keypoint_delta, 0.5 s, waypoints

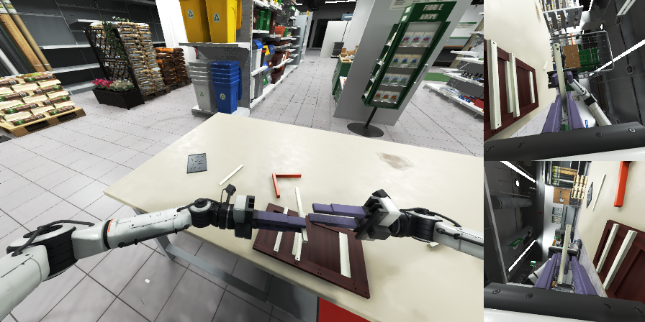R 199 381 258, -99 1 14, 0 100 0, 34. L 146 381 224, 99 0 -14, 0 -100 1, 12. Base. Head 8 38. Camera 526, 0 61 79, 100 0 0

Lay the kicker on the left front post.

R470498504500503502501503502 L500500500500512500500488501 B500500500
